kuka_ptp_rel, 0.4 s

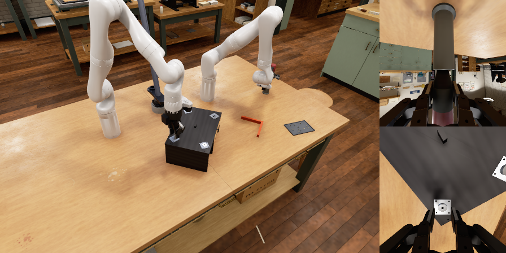R joints 28 21 -3 106 1 53 -114, 405 -125 181, 0 0 -100, 99 13 0, 32. L joints -19 46 7 130 84 63 6, 225 716 150, -44 82 -38, -88 -47 0, 35. Camera 1112 -519 932, -62 42 -66, 54 84 2

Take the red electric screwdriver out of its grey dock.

R: PTP_REL {A1 1.51, A2 -3.95, A3 -0.73, A4 -9.41, A5 -2.99, A6 11.72, A7 -2.16}
R: GRIP(60.5)
L: PTP_REL {A1 0.27, A2 -9.78, A3 0.19, A4 -0.21, A5 -3.82, A6 2.21, A7 10.75}
L: GRIP(25.6)
